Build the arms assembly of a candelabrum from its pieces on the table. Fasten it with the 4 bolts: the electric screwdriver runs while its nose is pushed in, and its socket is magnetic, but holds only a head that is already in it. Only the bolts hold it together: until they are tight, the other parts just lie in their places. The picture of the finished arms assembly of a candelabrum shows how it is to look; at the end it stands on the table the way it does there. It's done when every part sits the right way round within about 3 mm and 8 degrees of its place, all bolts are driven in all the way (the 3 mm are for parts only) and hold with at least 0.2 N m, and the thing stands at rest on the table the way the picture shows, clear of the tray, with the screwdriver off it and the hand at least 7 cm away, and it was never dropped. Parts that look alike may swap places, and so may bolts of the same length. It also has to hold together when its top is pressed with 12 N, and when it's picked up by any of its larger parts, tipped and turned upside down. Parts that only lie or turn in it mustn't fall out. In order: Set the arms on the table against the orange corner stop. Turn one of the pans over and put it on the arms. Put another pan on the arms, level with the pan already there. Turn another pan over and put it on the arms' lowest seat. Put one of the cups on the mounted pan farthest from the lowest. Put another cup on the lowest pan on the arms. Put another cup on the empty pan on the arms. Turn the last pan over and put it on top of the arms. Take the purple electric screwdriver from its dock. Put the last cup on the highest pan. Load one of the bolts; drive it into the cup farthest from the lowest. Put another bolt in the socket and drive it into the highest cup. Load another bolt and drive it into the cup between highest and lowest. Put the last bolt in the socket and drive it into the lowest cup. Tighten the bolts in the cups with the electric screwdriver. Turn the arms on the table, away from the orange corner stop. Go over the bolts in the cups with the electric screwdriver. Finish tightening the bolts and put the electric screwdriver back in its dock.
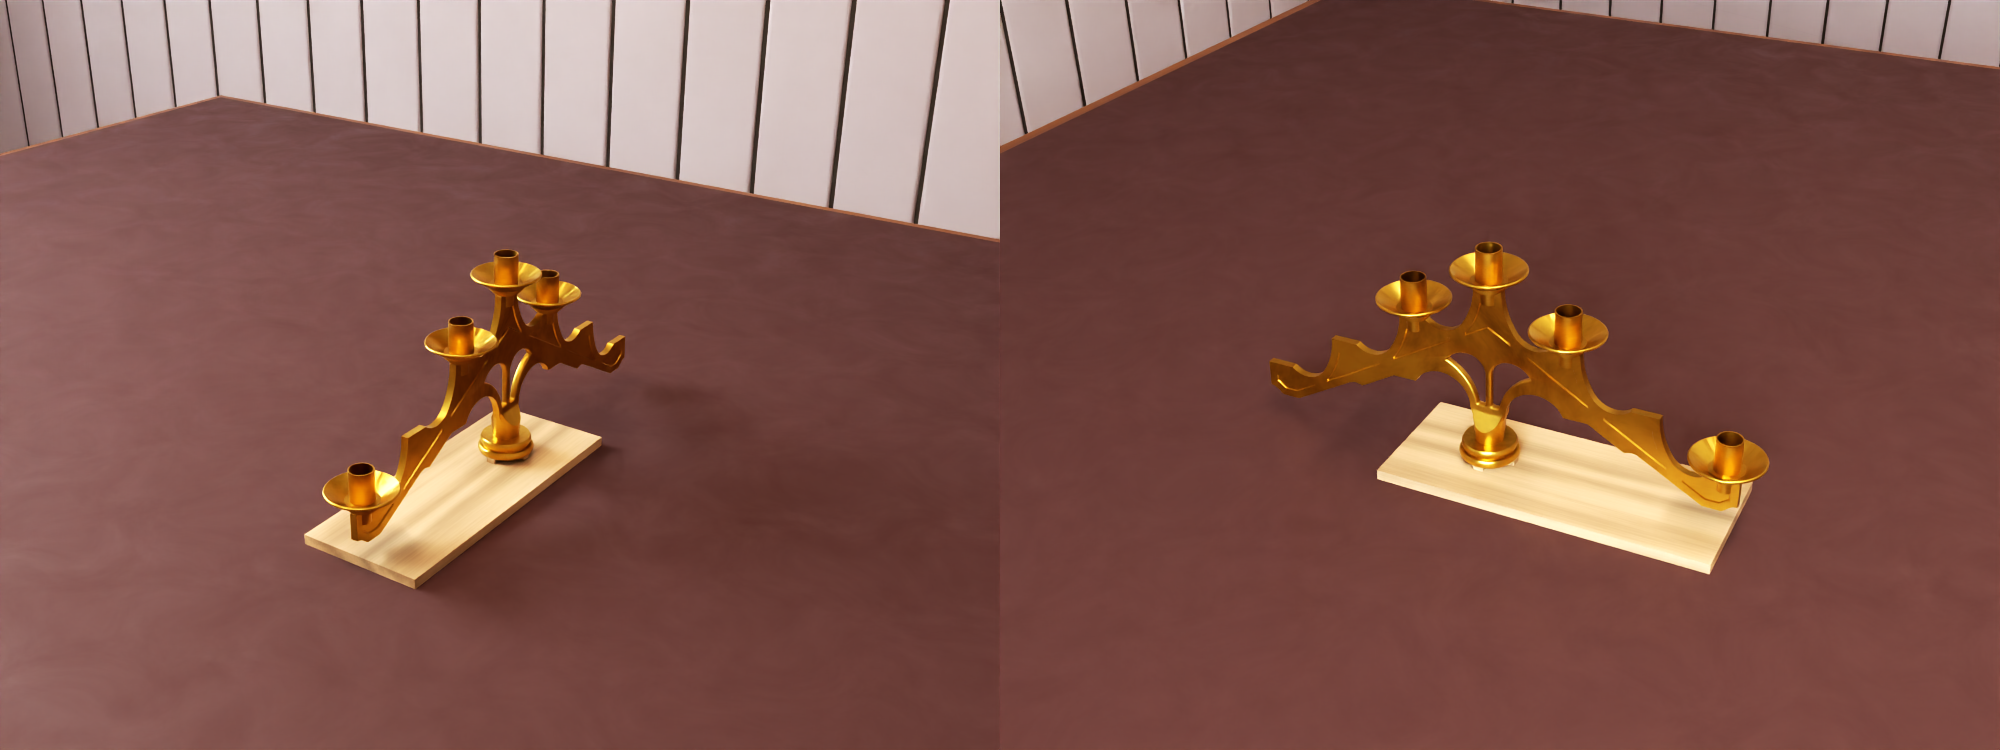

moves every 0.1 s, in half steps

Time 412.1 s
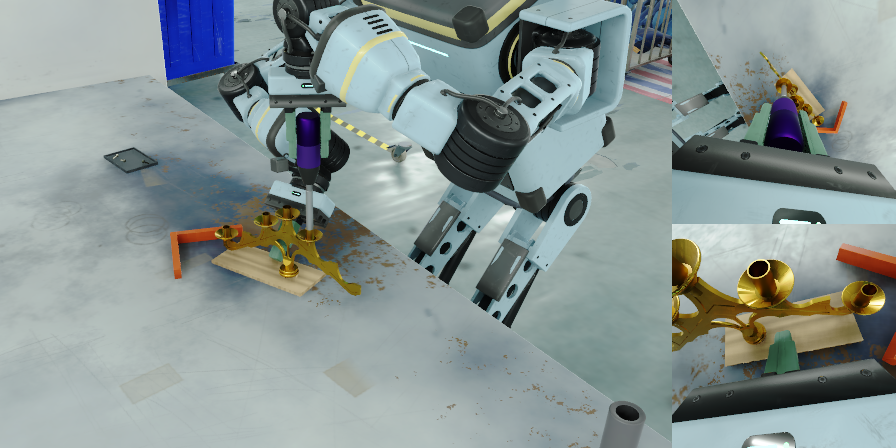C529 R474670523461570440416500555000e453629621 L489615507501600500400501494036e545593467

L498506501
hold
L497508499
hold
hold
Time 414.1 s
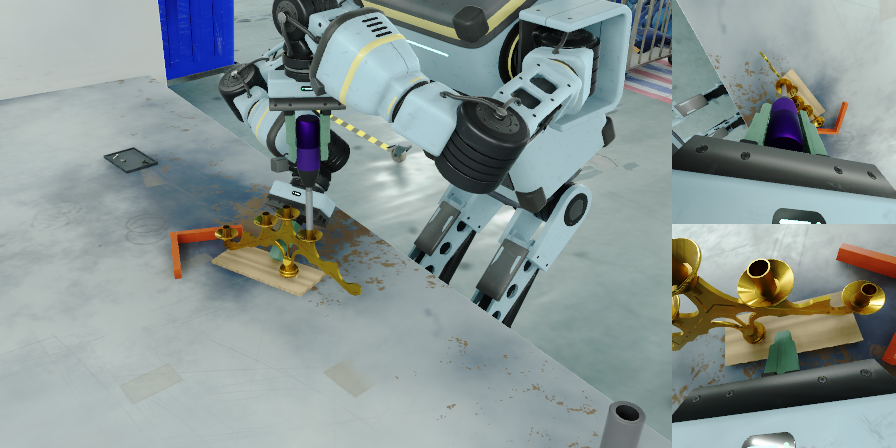C529 R474670523461570440416500555000e453629621 L489617507501600500400501494036e545594467

L500510500
hold
L497508499
hold
hold
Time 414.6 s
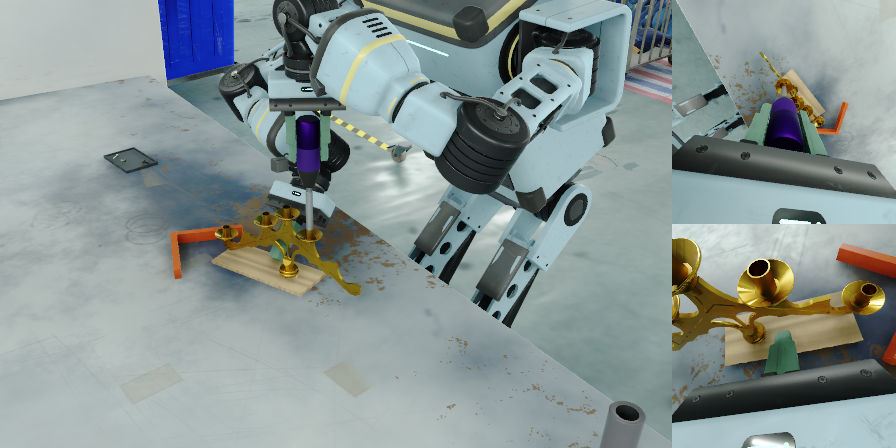C529 R474670523461570440416500555000e453629621 L489617507501600500400501494036e545594467

hold
hold
hold
hold
hold
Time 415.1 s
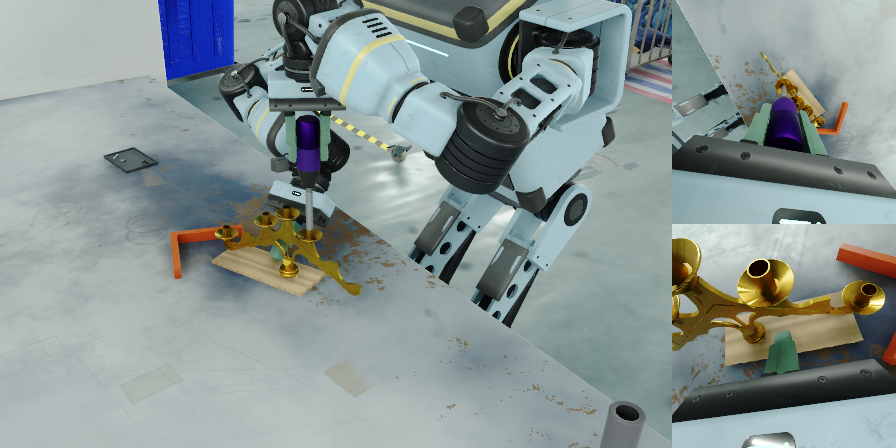C529 R474670523461570440416500555000e453629621 L489617507501600500400501494036e545594467

hold
L498504501
L498500501e503492497
L497492499
L497482499e505474496
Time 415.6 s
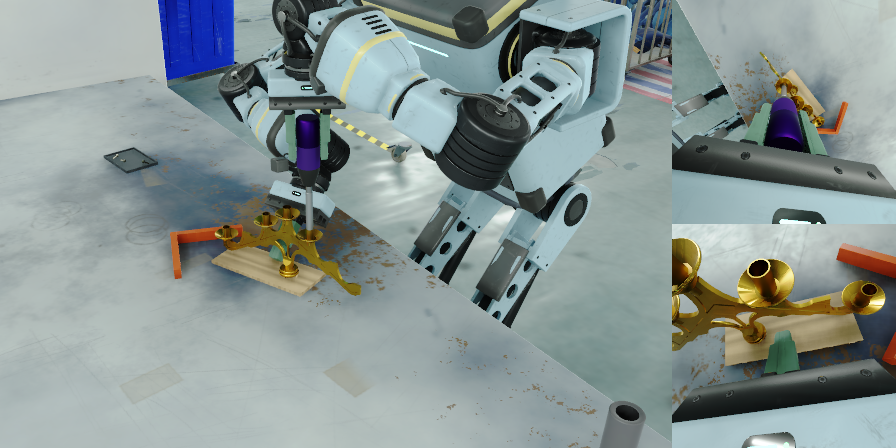C529 R474670523461570440416500555000e453629621 L489616507501600500400501495036e545592466

L497470499e505458496
L497466499e505454496
L497474499e506464498
Re501504502 L499480498
Le504486499
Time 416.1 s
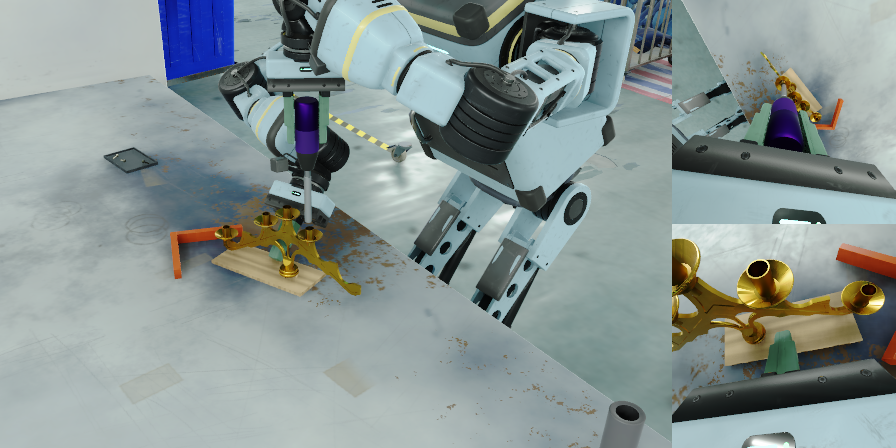C529 R473670523461570440416500555000e454628621 L488609507500600500400500495036e546583466

hold
hold
hold
hold
hold
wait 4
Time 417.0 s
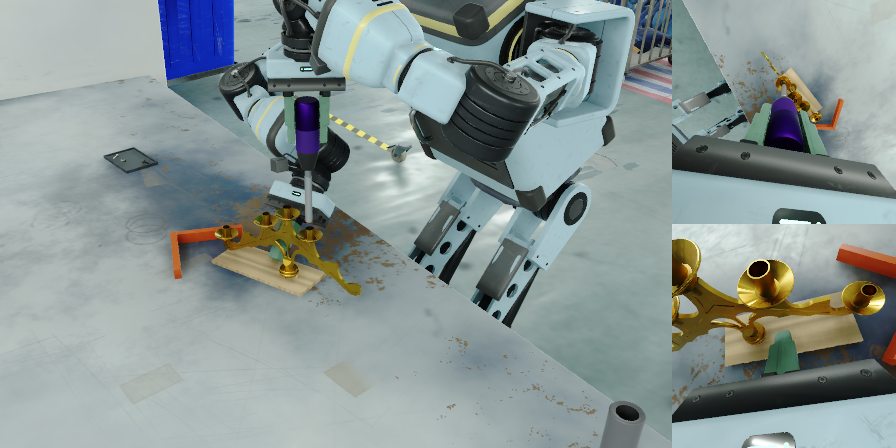C529 R473670523461570440416500555000e454628621 L488609507501600500400501494036e547582466

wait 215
R499508504
R500500506 L498498501501500502500
R498488513501502496500 L499496504506500506500
R496474525500506494514 L502492512515500512500e523494486
R487466542500512487509 L502486525526500521500e540496476
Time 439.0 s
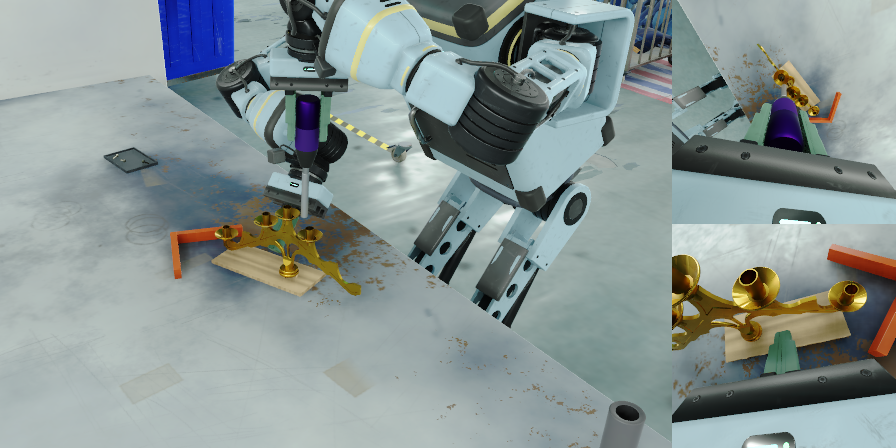C529 R473668526462571441417502556000e452627624 L488609508496600505400496494036e549582464

R472468556500518481500 L501478534537500530500
R453478568500524475500e480478572 L499476540546502537500
R439486575501528470500 L499474542549502540500
R433488577503530470500 L501472540549500539500
R437494578503532470500 L503476535542500532500
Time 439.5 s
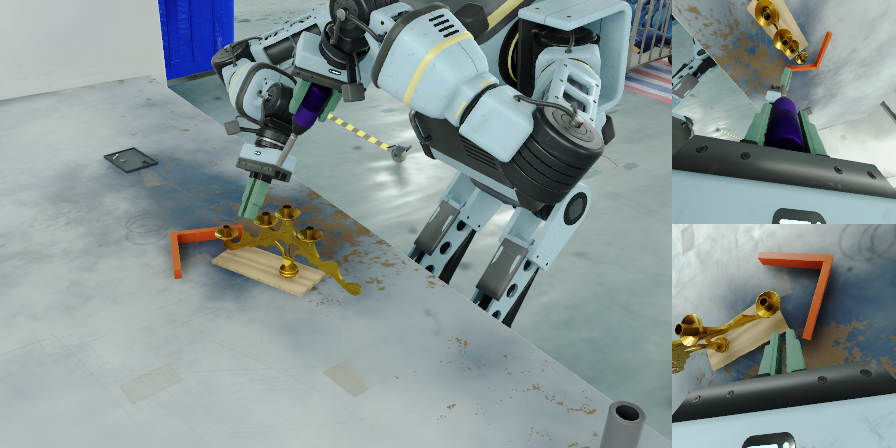C529 R459662544468580450435519574008e447622643 L488603519464583543407466487036e565592457

R437494576501532472500e496476577 L502482525529500524500e542530488
R435494578503534472500 L501488515518500515500
R434494579504534473500 L500494506509500508500
R435496577504534475500 L501498502
R433496577504536475500e506470555
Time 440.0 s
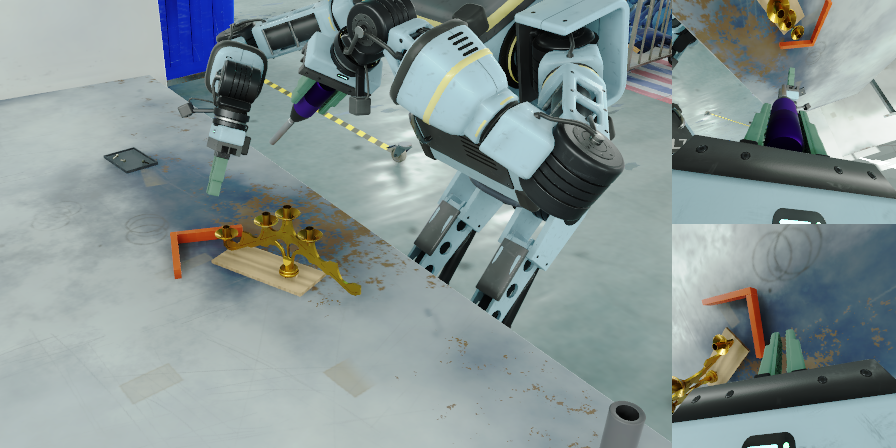C529 R439660567476590463472530591008e447616663 L488600523454570554412457481036e571597456

R431496578506536475500
R429496578507538477500
R431500578508538478500
R434502579508538480500
R434502579509538482500
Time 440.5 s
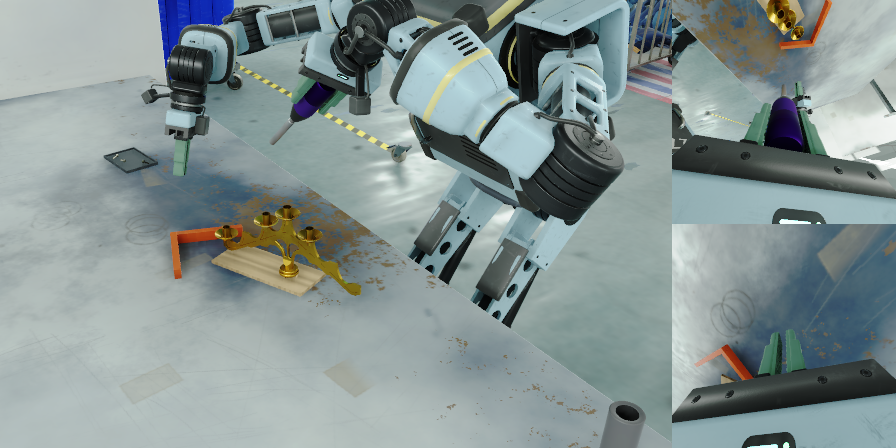C529 R421659586485596475509526596008e449610675 L488600523454570554412457481036e571597456

R432504582511538482500e504480520
R431506584511538484500
R436506580512538485500
R437506578512538485500
R435504577513540487500
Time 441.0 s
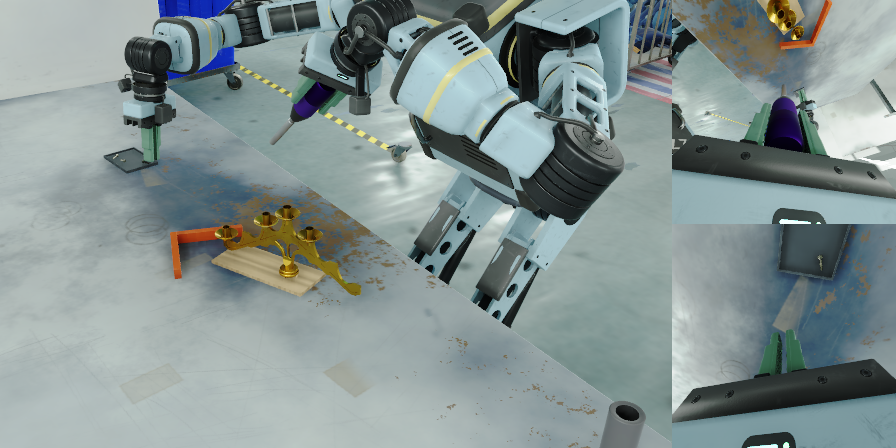C529 R400661610495599491550510586008e450606677 L488600523454570554412457481036e571597456

R434504575513538489500
R433508571510528492500
R435512570509520495500e489492478
R441514564506512498500
R447514556
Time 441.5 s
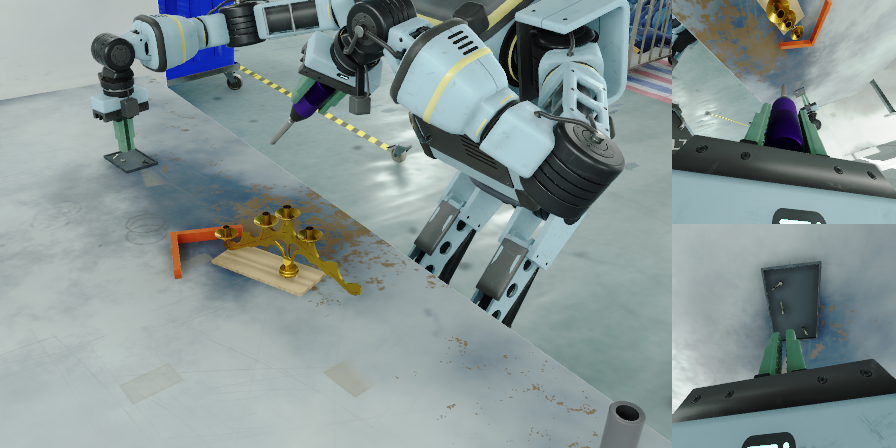C529 R382664629500600499567501574008e447605672 L488600523454570554412457481036e571597456

R461512540
R477506525501500502500
R489502512
hold
hold
hold
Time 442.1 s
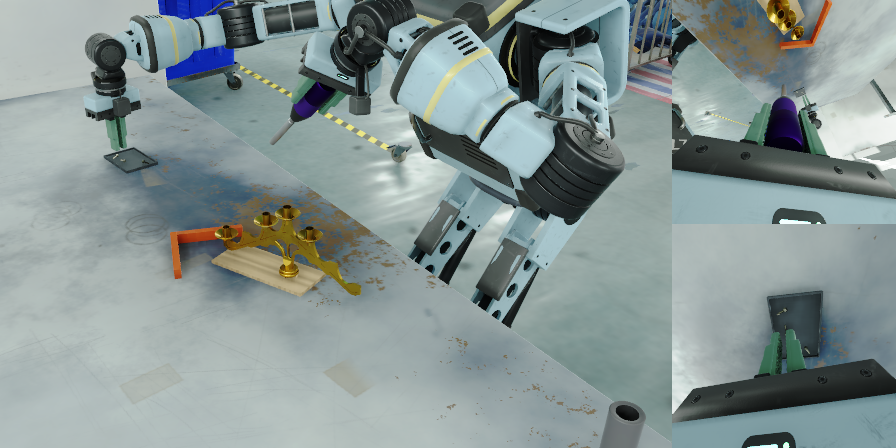C529 R378665633499600499567501574008e447605670 L488600523454570554412457481036e571597456

hold
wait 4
R501506502
R501512502500502500500
R499522503
R499528504500502500500
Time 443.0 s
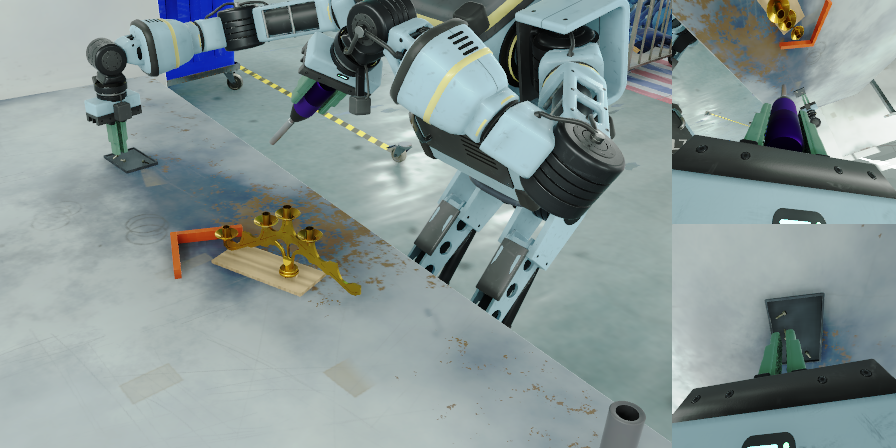C529 R377669634499600499568501573008e447606670 L488600523454570554412457481036e571597456

R501528504
R501522502
R500514500
R500508500
hold
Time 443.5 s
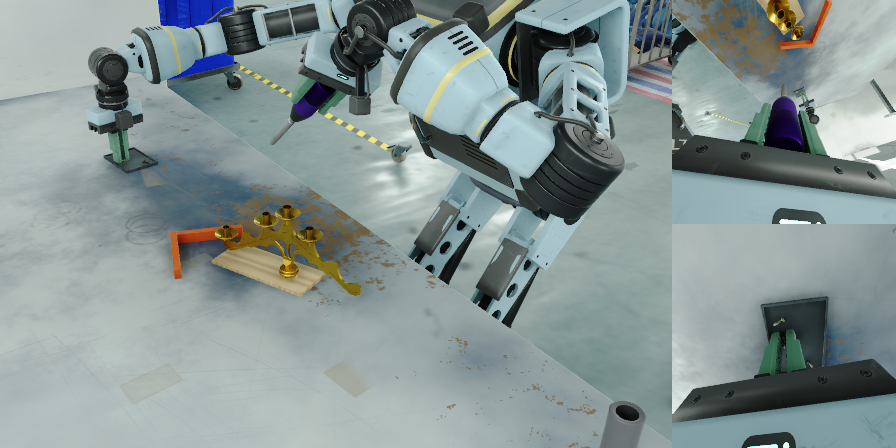C529 R378673635499600499568501573008e447609669 L488600523454570554412457481036e571597456

R500502500500500500492
hold
hold
hold
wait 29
R500496500
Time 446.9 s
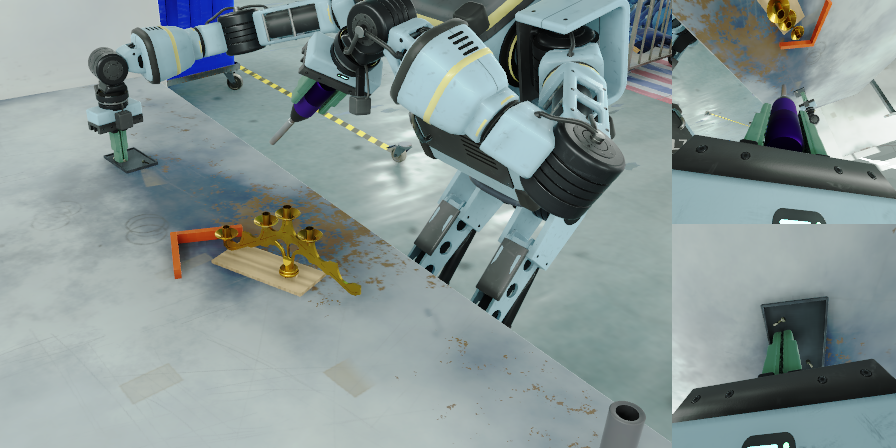C529 R378673635499600499568501573002e447609669 L488600523454570554412457481036e571597456

R500488500
R506476494499500498500
R518466484499500496500
R534464463497500492500
R549466446496500489500
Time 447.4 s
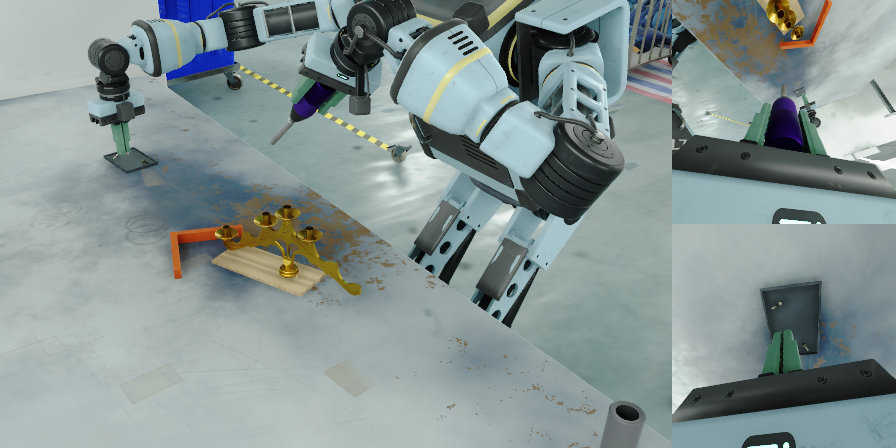C529 R382667630502600498568500573002e447607671 L488600523454570554412457481036e571597456

R561468435496498487500
R568470433495498485500
R571474430494498483500e497498492
R572478425494498483500
R573476423494498483500
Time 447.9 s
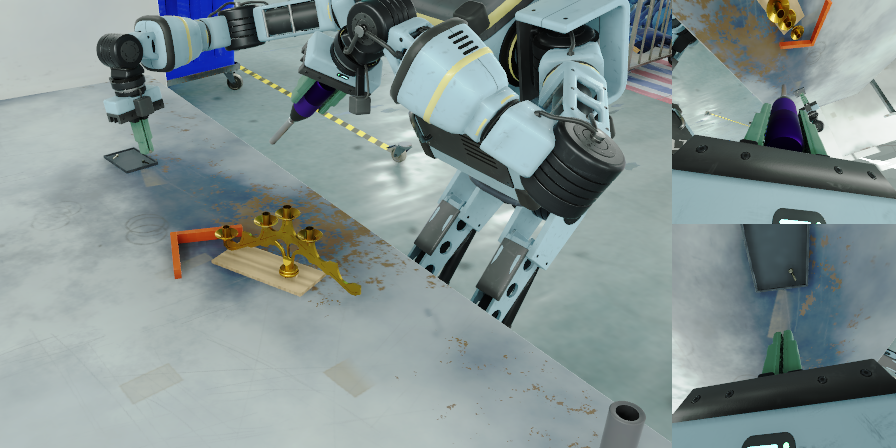C529 R400659612516599495566493574002e447607669 L488600523454570554412457481036e572596456

R575472420494498483500
R571468423494500483500
R570468426494500483500e491502472
R568468427492498484500
R568468427493498485500
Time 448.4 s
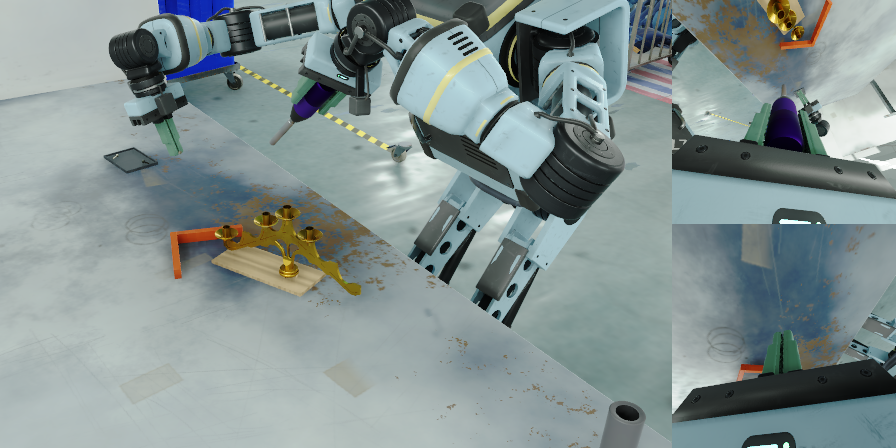C529 R419652594529595491564487575002e445608662 L488600523454570554412457481036e571597456

R568468427495498485500
R572470425494498483500
R574472425492498484500
R572472425493498485500e496504455
R572470425495500485500
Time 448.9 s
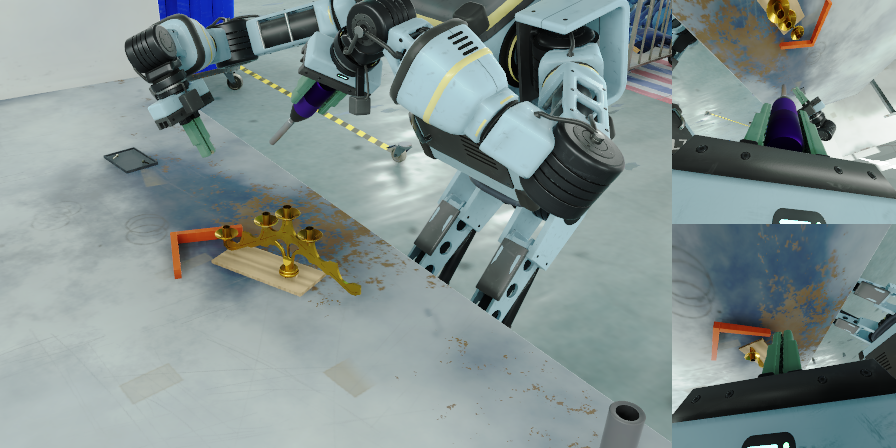C529 R441643572544589486560482578002e444611650 L488600523454570554412457481036e571597456

R570470424494500483500
R570474424492498484500
R570474424493498485500
R565474430493500485500
R558474439496500487500
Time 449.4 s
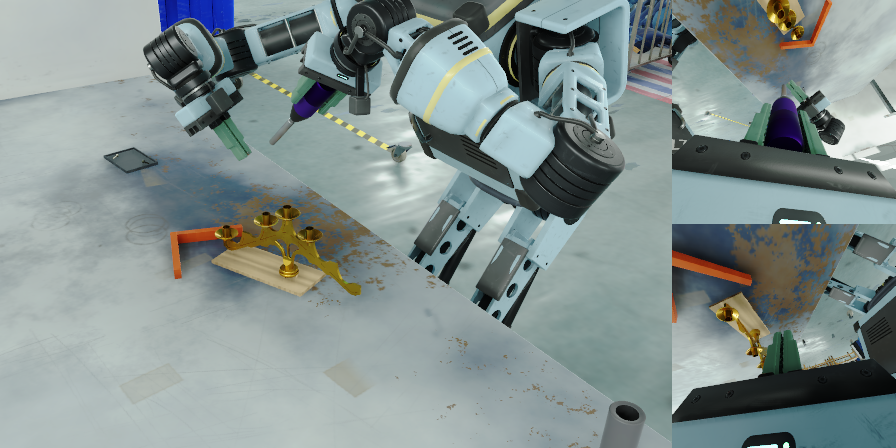C529 R458636553556581483557478579002e445613634 L488600523454570554412457481036e571597456

R542480454497500491500
R528486470496500493500
R514492485
hold
hold
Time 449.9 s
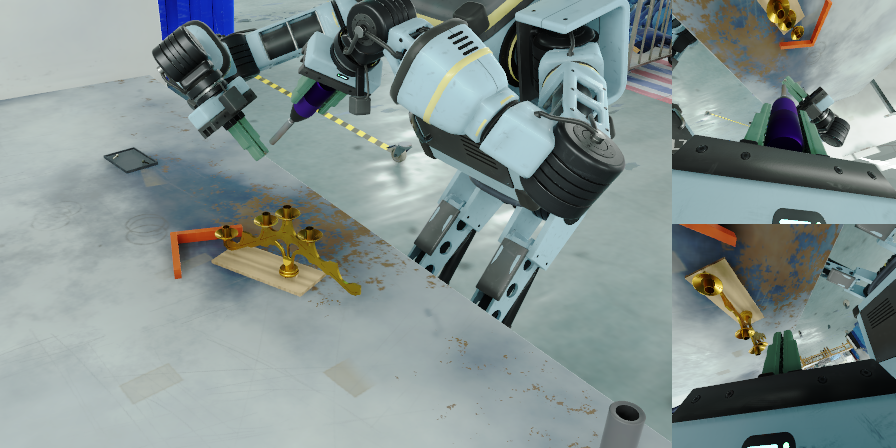C529 R467632544561577480555476580002e446614627 L488600523454570554412457481036e571597456

hold
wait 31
R501498502
R503494501
R505490503
R509486501
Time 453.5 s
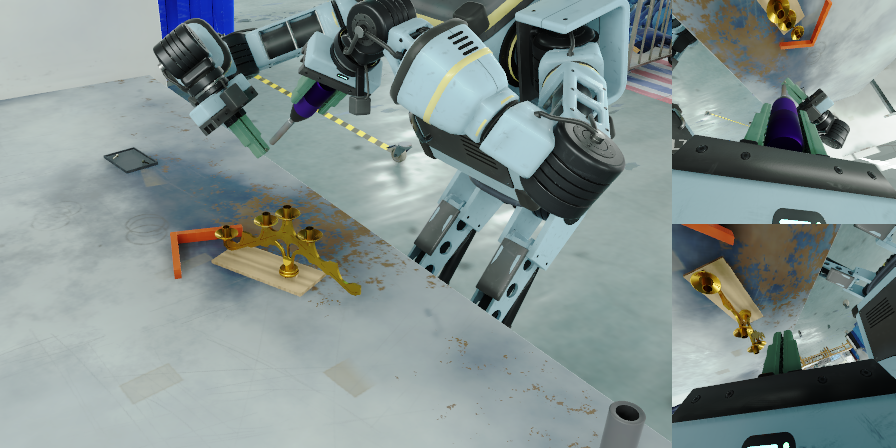C529 R468631545561577480555476580002e446613628 L488600523454570554412457481036e571597456

R510484499
R509484497
R508486497
R503492497
R501496497
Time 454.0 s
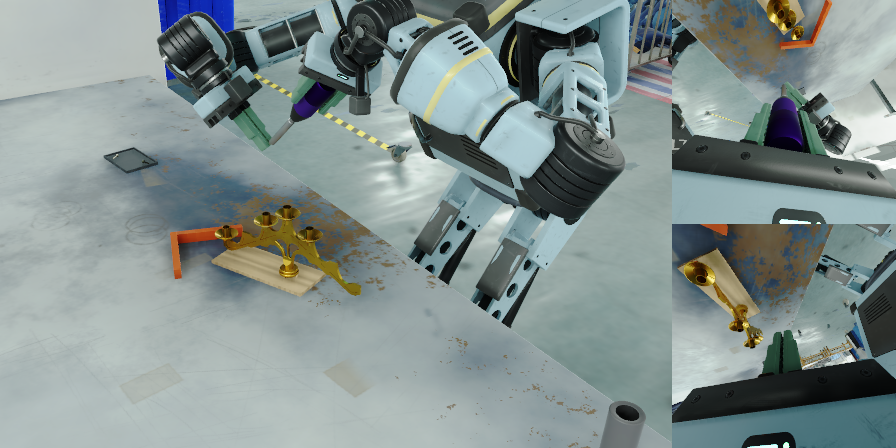C529 R470627544561577480555476580002e445612627 L488600523454570554412457481036e571597456

hold
hold
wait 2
Re504510494
hold
hold
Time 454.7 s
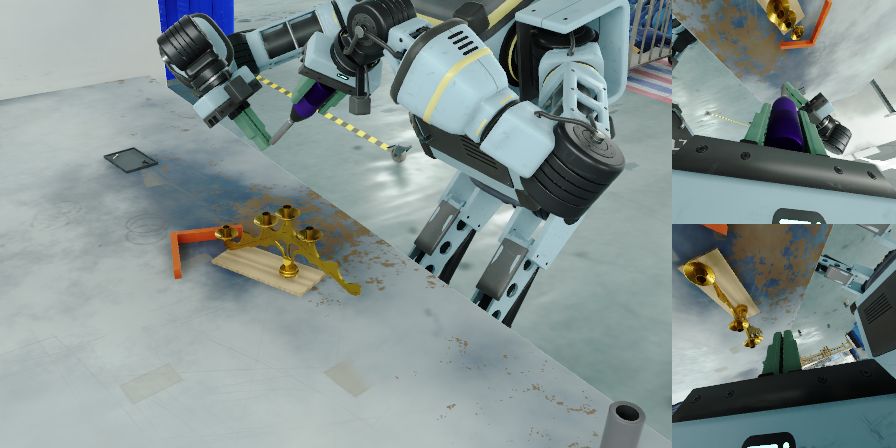C529 R470627544561577480555476580002e446613626 L488600523454570554412457481036e571597456

R502498499
R503498497
R505496496 L500498500503498497500
R505496496 L500498500506492494500
L500500500511486490500
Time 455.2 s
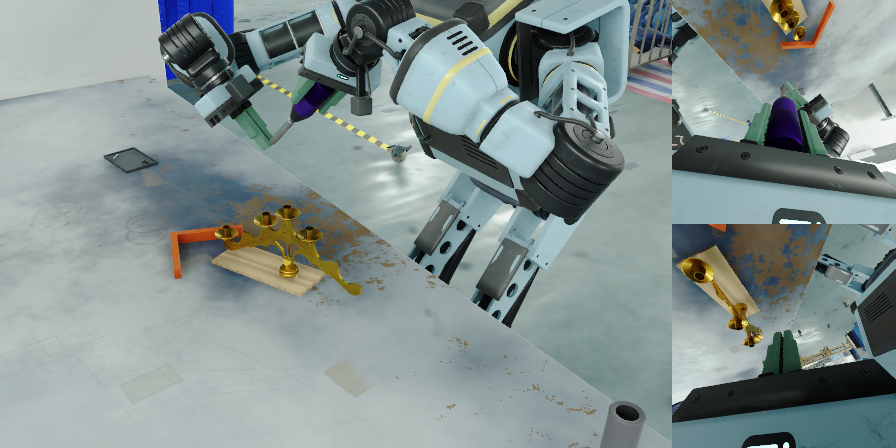C529 R470626543561577481555476580002e446613625 L488600523454570555411461476036e571597456

L501498502514478485500
L501498502515476482500
L498498501515476482500
L500500500517476482500
L500500500517476482500
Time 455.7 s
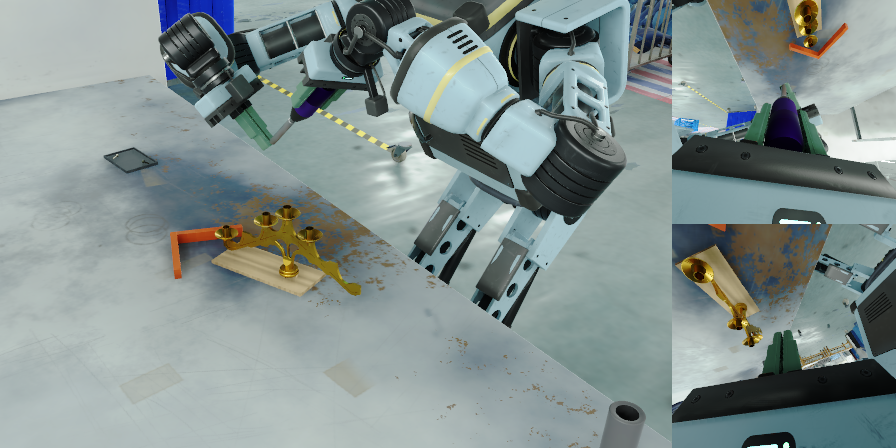C529 R470626543561577481555476580002e446613625 L488600523454570555414479454036e572596456

L500500500514480485500
L500498500511486488500
L498498501506492494500
hold
hold
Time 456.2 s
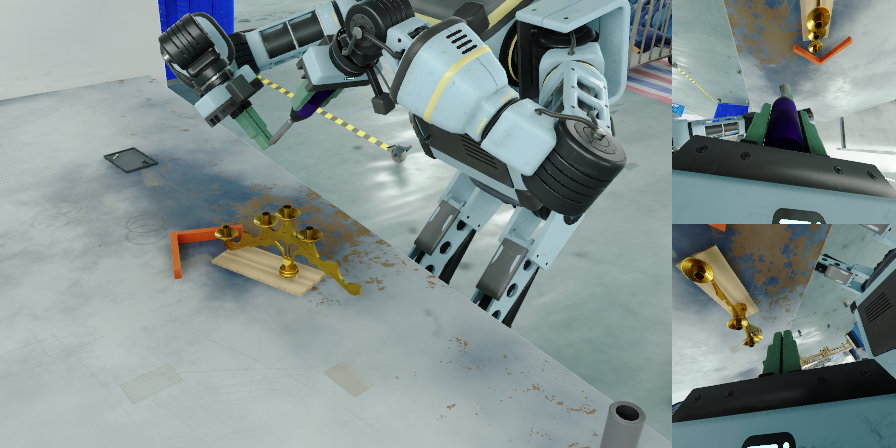C529 R470626543561577481555476580001e446613625 L488600523454570555418492443036e572596456

hold
Re509518489 Le479546513
hold
L500502500
hold
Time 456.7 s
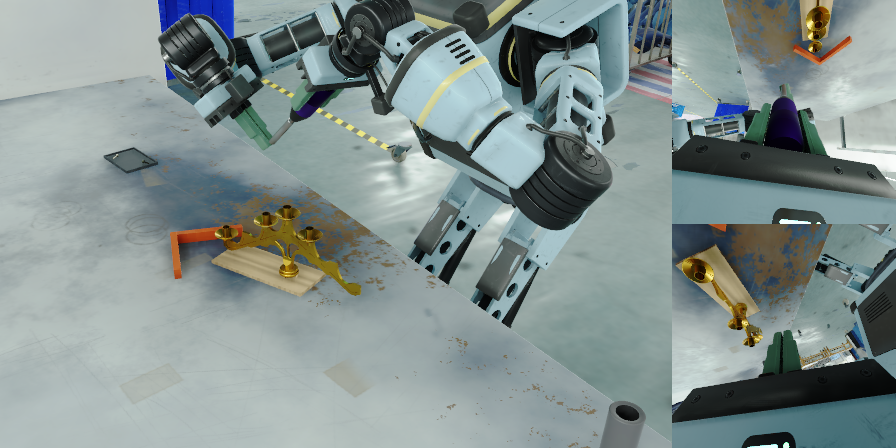C529 R470626543561577481555476580001e447615624 L488600523454570555418491443036e569601457

hold
R502500499500500500515
R499502498500500500510
hold
R493494504e494488506
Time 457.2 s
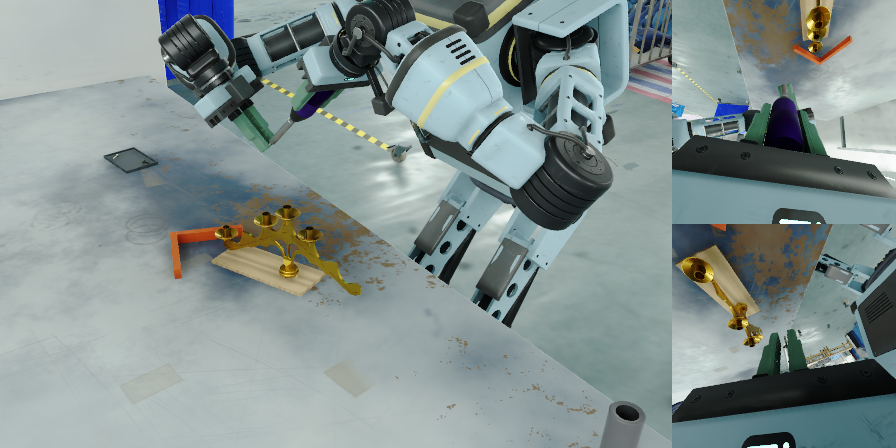C529 R470626543561577481555476580011e447615624 L488600523454570555418491443036e569601457

R485486511e486472515
R479482513
R479484513
R488490508
R495496504
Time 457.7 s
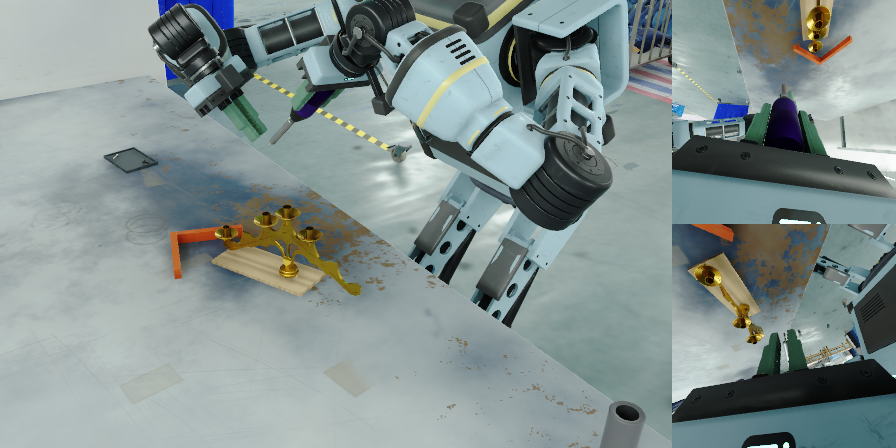C529 R466623546561577481555476580011e445611627 L488600523454570555418491443036e569601457

hold
hold
hold
hold
hold
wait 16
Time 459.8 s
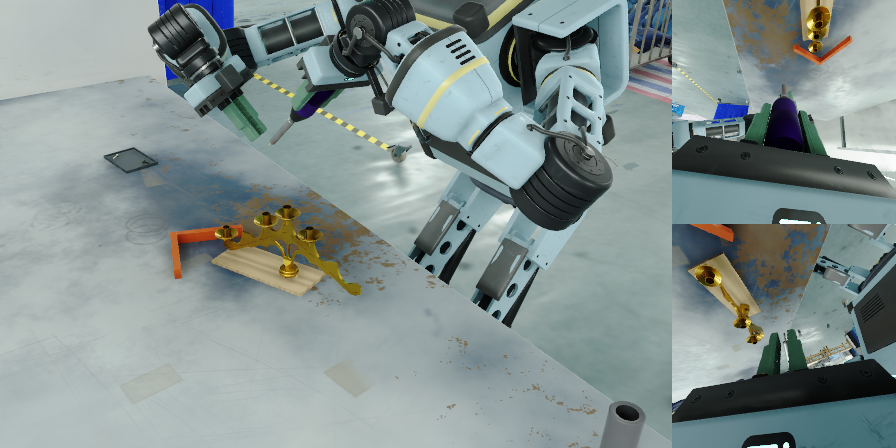C529 R466623546561577481555476580011e445610627 L488600523454570555418491443036e569601457

hold
hold
hold
hold
hold
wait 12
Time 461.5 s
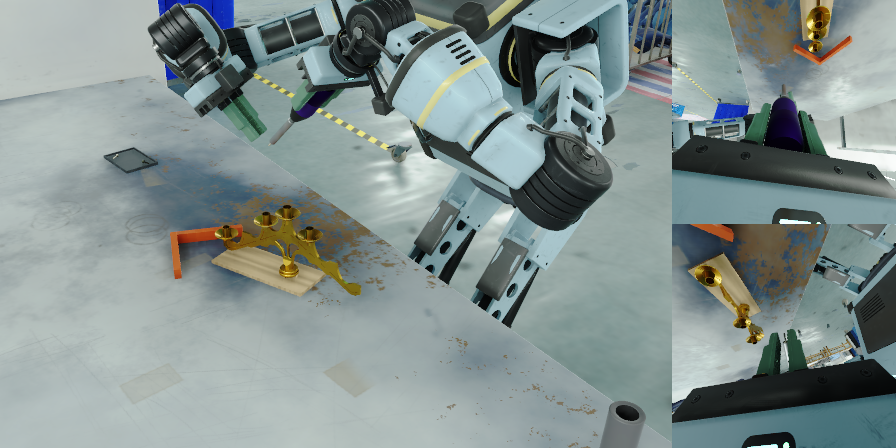C529 R466623546561577481555476580011e445610627 L488600523454570555418491443036e569601457

hold
hold
hold
hold
hold
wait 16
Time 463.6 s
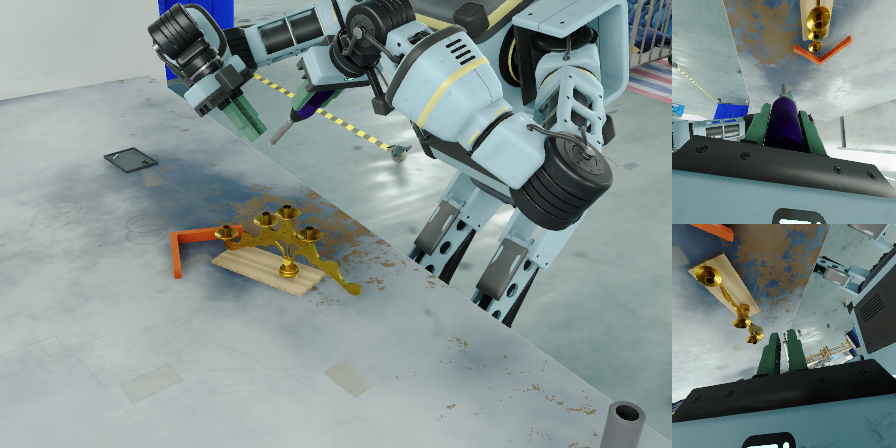C529 R466623546561577481555476580011e445610627 L488600523454570555418491443036e569601457

hold
hold
hold
hold
hold
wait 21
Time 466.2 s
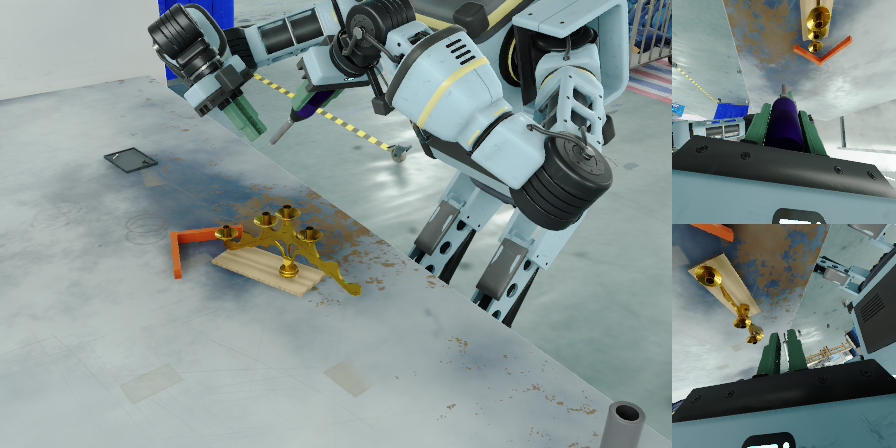C529 R466623546561577481555476580011e445610627 L488600523454570555418491443036e569601457

hold
hold
hold
hold
hold
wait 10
